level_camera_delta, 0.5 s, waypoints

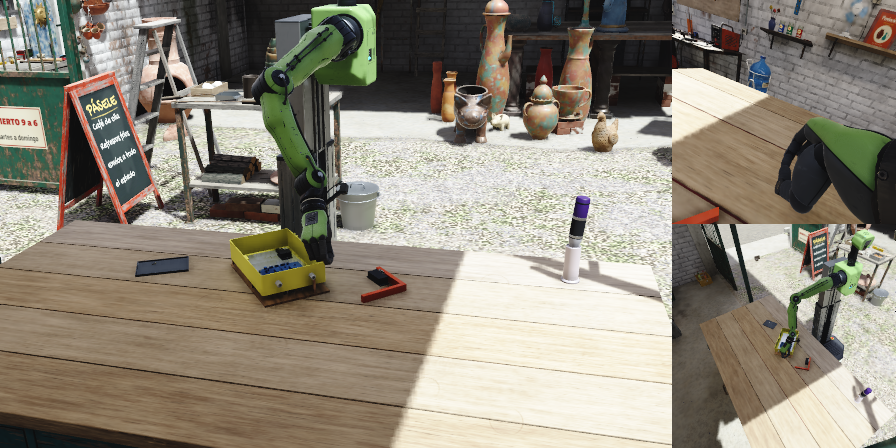R -36 712 1541, 27 95 -17, -21 -12 -97, 0, tips 18 41 106, 20 53 107, 6 45 66, -10 42 59. Base. Camera 1590, -1 37 93, 100 3 0

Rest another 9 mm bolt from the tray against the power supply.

R522513513487541501501t500502499i500498498m500500500r500500500 B500500500
